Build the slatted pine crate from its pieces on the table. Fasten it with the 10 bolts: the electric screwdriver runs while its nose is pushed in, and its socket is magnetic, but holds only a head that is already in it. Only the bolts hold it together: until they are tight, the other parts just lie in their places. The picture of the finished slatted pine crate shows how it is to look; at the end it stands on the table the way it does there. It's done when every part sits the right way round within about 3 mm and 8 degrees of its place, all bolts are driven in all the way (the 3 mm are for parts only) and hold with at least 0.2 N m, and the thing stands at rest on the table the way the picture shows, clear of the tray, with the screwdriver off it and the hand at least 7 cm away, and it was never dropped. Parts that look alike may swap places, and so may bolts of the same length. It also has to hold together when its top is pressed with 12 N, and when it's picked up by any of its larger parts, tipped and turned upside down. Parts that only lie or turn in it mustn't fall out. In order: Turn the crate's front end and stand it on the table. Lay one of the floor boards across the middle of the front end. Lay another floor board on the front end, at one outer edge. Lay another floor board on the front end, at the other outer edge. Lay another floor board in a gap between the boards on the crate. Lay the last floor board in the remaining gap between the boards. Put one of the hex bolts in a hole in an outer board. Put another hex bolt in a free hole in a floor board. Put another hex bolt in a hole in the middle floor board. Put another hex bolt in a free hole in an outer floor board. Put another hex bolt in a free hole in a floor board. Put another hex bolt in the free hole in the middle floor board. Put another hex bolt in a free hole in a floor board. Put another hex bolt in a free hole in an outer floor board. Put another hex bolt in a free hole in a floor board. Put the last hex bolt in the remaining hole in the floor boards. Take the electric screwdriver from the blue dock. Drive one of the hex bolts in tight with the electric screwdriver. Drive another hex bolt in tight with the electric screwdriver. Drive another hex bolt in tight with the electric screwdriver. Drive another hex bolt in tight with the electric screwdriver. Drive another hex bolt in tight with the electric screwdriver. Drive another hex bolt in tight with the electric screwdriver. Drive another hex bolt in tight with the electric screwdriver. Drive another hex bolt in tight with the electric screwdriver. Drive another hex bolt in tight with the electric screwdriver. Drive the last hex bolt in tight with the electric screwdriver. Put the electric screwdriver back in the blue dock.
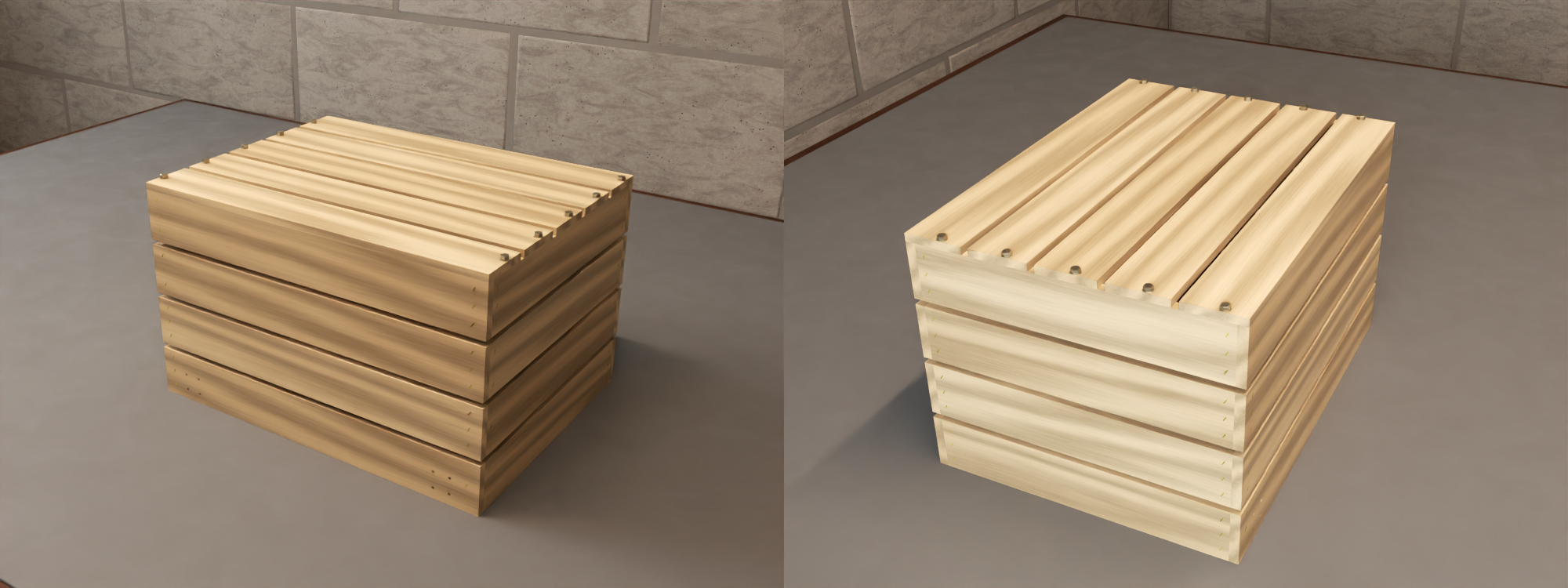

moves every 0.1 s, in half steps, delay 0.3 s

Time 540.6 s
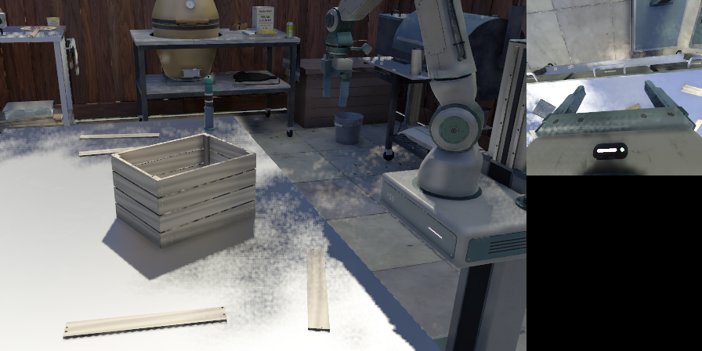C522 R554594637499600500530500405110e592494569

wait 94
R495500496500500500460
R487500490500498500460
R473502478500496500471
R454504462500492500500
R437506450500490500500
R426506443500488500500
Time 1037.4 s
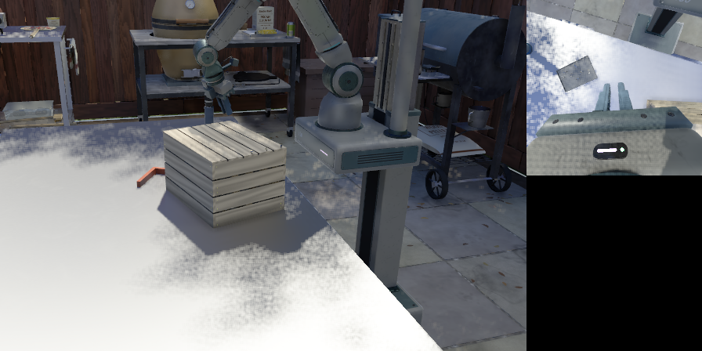C522 R469621693527592529563506422013e516504674

R469572569490548523500
R469572569490548523500
R469572569491548524500
R474568565493544523500
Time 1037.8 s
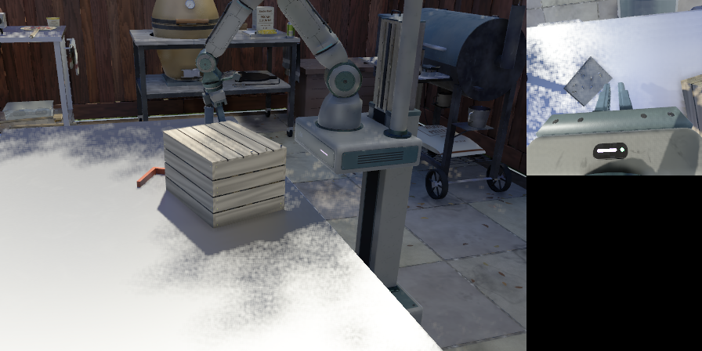C522 R463636709519597512530506405013e507510685

R477560555492536519500
R480548540494526515500
R487538523497516510500
R493528508
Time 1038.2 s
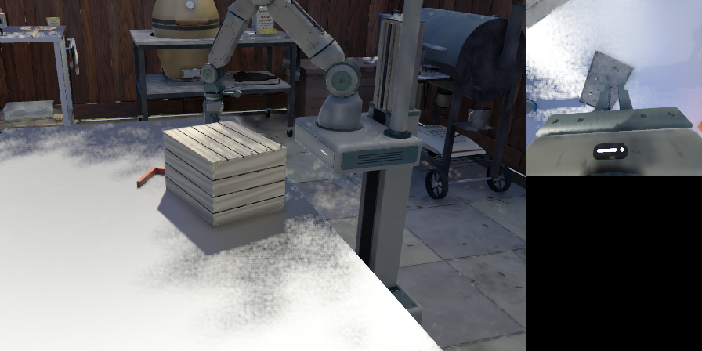C522 R457651724505600502495502400013e499518698

R498518501
R500512500500500500500
R500506500
R499504498
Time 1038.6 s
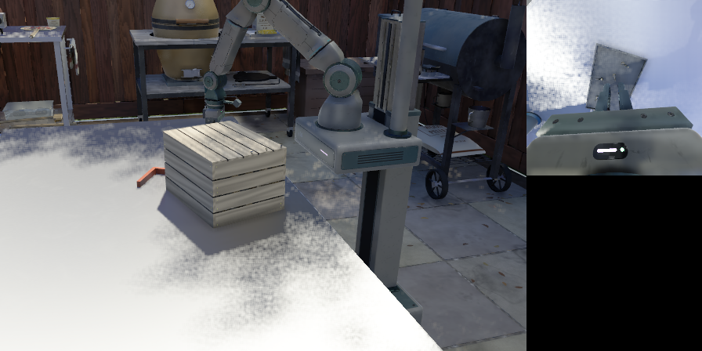C522 R455659729500600500485500401013e496524706

hold
hold
hold
hold
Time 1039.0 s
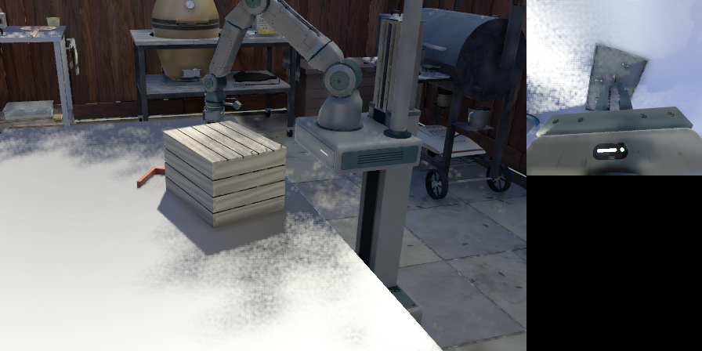C522 R455660729500600500485500401013e495526706

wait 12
R503500500
R509502498
R518504497
R525508493498498501500
R524510495
R516512498500498500500
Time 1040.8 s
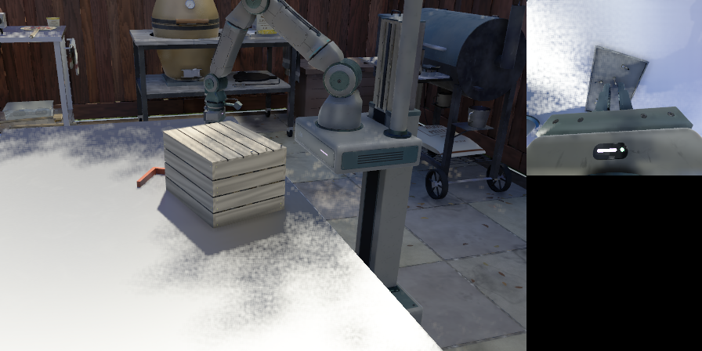C522 R456660728500600500485500401013e495525706

R506514498
R502512499
R500508500
R500504500
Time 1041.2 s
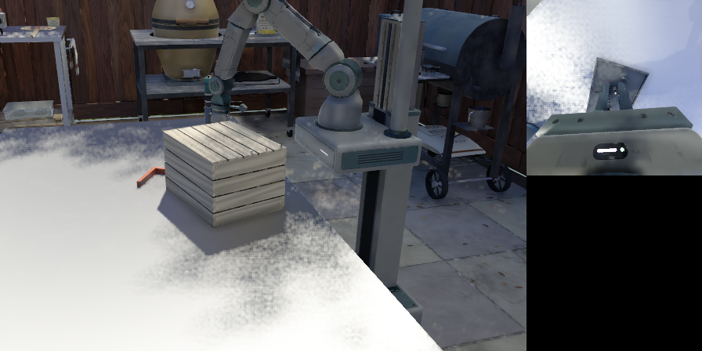C522 R460663728499600500486500401013e496525708

R500502500
hold
hold
hold
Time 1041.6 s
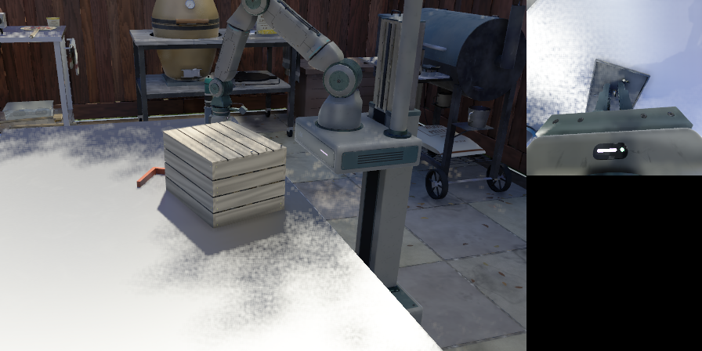C522 R460664728499600500486500401013e495526708

hold
hold
hold
hold
hold
R500502500
R500502500500500500487
hold
R499502498
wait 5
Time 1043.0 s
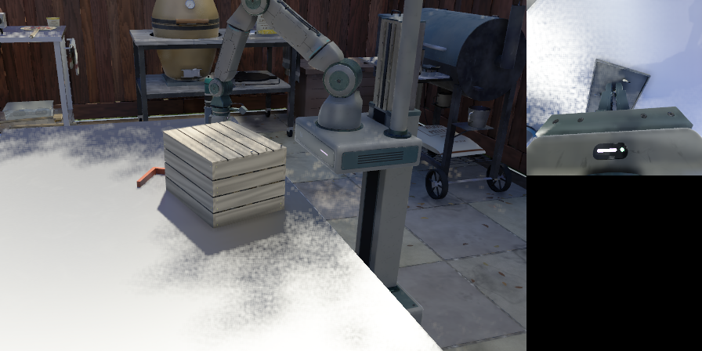C522 R460664728500600500486500401006e495527708

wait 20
R500498500
R500488500
R502472496499502498500
R507456480497506490500
R511446462495512476500
R516440442491520464500
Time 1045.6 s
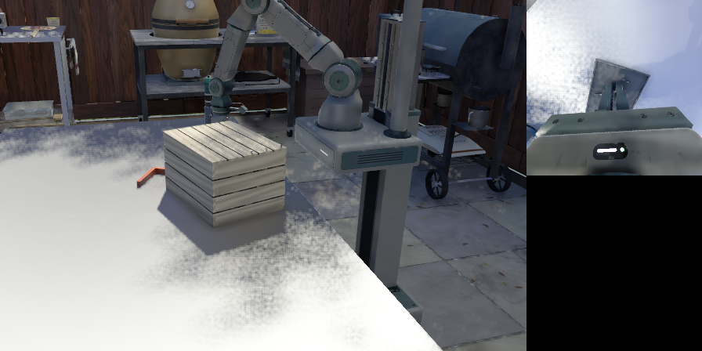C522 R460663728499600500486500401006e495526708

R523436427488526454500
R528434421484528449500
R527434419481530449500
R527434417478530451500
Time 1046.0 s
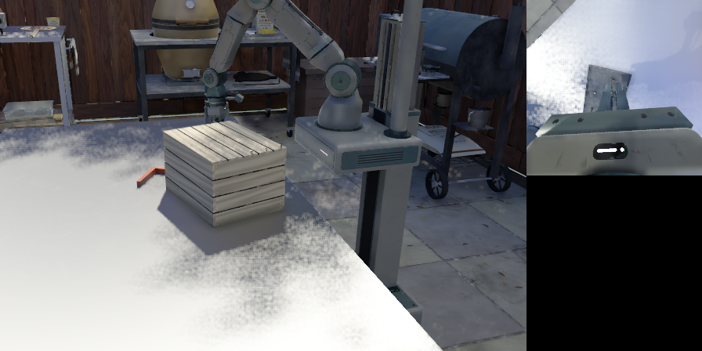C522 R462652720514599494477497403006e497521700

R525434413474528452500
R525432413469528453500
R525430413468530454500
R524428416467530457500
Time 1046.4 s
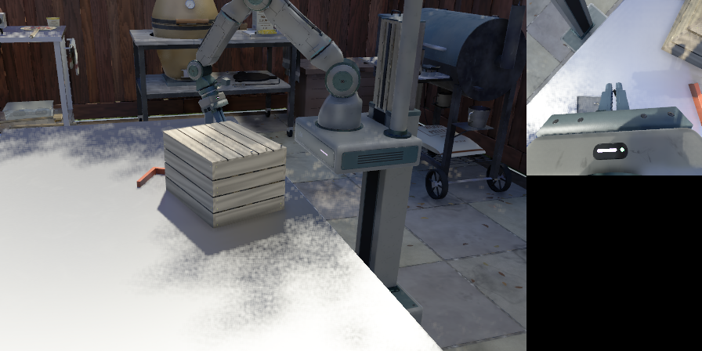C522 R467638702544586475456496410006e495522694

R523428415467530457500
R520428414464530457500
R517430419466528458500
R511438432471524465500
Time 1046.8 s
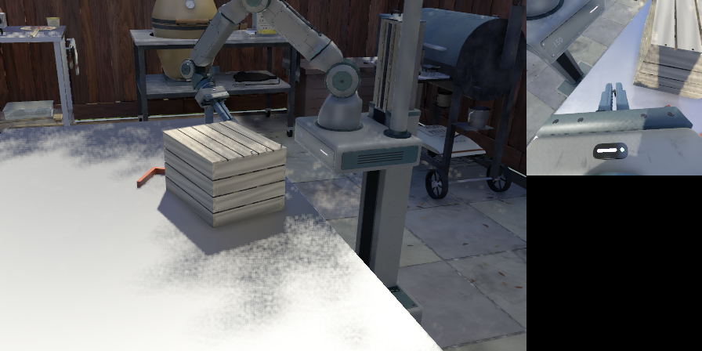C522 R472623683560560447437494423006e494523695

R506454445477520473500
R505476466485512484500
R503496485493506490500
R501514494
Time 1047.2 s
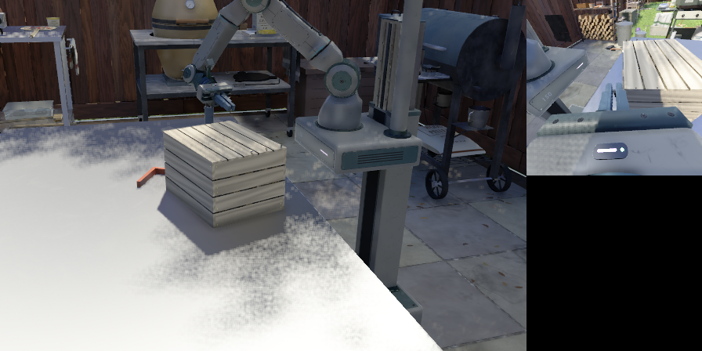C522 R475608666559527424422497438006e494524696

R502524499
R500522500
R500516500
R500508500
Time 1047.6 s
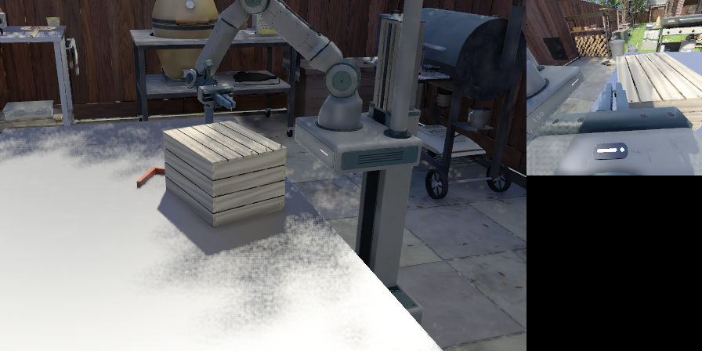C522 R476607662557516419418500443006e492525697

R502504499
hold
hold
hold
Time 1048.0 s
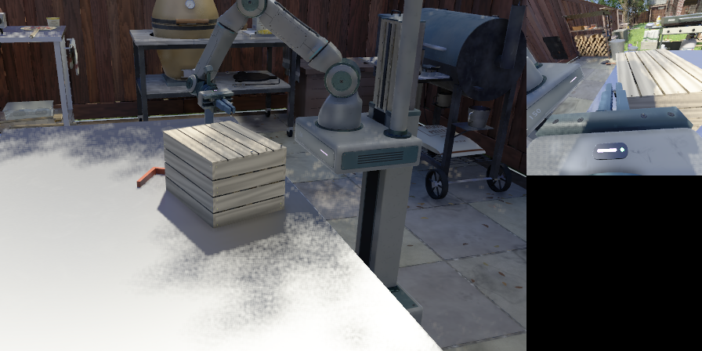C522 R476610662557516419418500443006e491528697

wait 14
R496500495
R490502487
R483502481
R479502476
R482500476
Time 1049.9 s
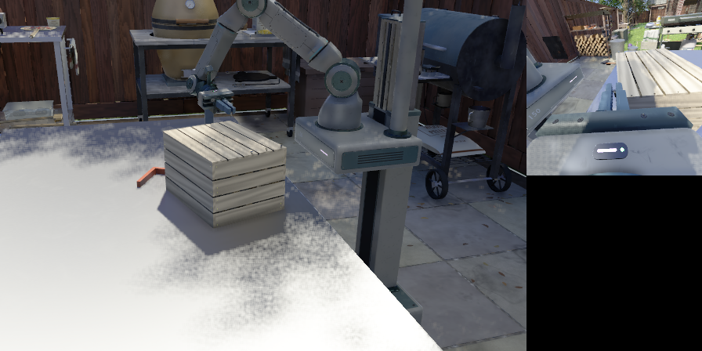C522 R476610661556517419418500443006e491528697

R487500480
R492502489
R495504494
R498506497
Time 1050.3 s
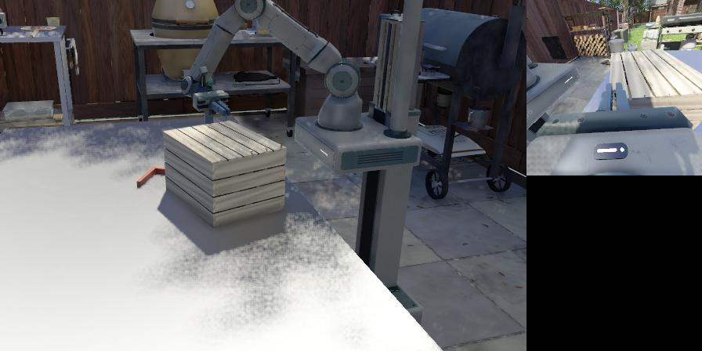C522 R472611657557516419418500442006e489529695

hold
R500502500
hold
hold
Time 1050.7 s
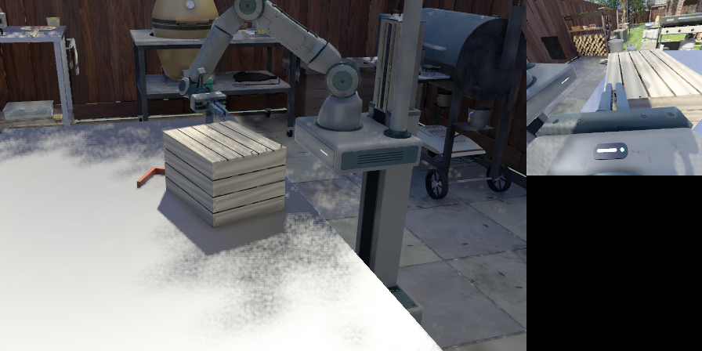C522 R470611655557516419418500443006e488530694

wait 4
R500504500
R500506500
R500506500
R500506500
R500506500
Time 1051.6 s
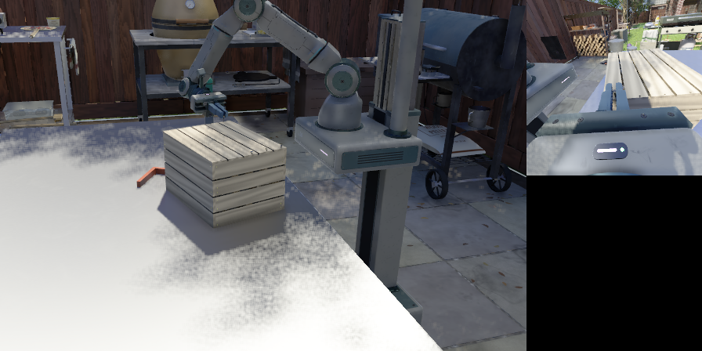C522 R470612655557517419418500443006e488531694

R500508500
hold
hold
hold
